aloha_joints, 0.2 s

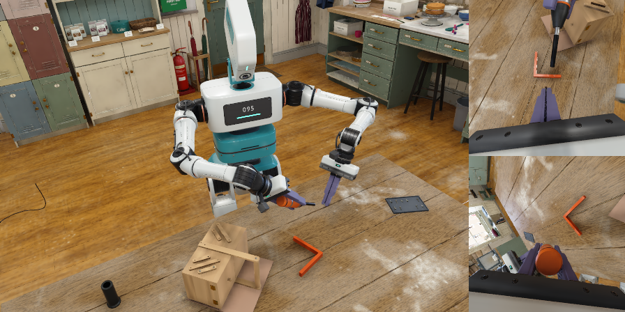R joints 82 14 -65 53 -70 82 -120, 573 38 1028, -12 70 -70, -44 -67 -60, 37. L joints 75 56 -73 103 -88 72 -5, 507 185 939, 19 -40 -90, -78 -62 11, 2. Torso joints 361. Base. Camera 1455 -338 1854, -82 16 -55, 25 97 -8
[1.313, 0.974, -1.276, 1.795, -1.542, 1.255, -0.094, 0.01, 1.426, 0.242, -1.141, 0.926, -1.217, 1.431, -2.087, 0.29, 0.361, 0.000, 0.000, 0.000]

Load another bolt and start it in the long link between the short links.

[1.315, 0.940, -1.270, 1.800, -1.553, 1.245, -0.221, 0.00, 1.427, 0.244, -1.140, 0.929, -1.216, 1.431, -2.086, 0.00, 0.361, 0.000, 0.000, 0.000]
